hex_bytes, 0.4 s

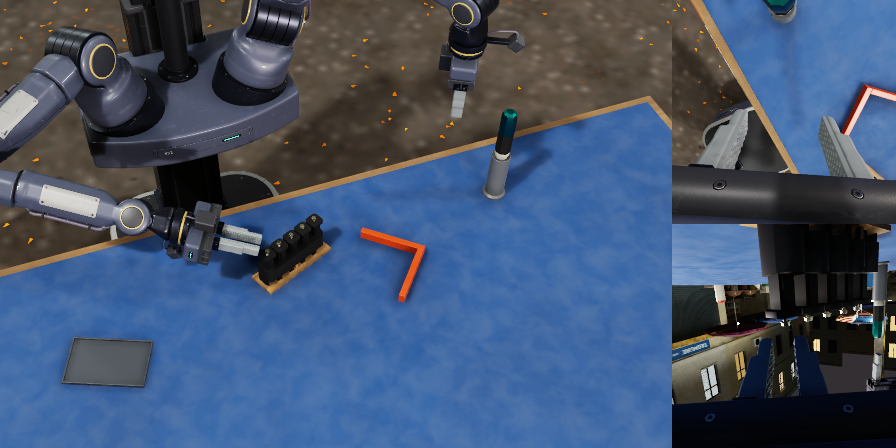R -136 1356 1070, 97 20 -12, 12 1 99, 17. L 247 1207 1309, 0 100 1, -17 1 -99, 62. Base. Camera 1469, 1 77 64, 100 -1 0

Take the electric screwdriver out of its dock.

7FA7E87B87138EF334D81B7C77D7857F67FEBCD703800800800
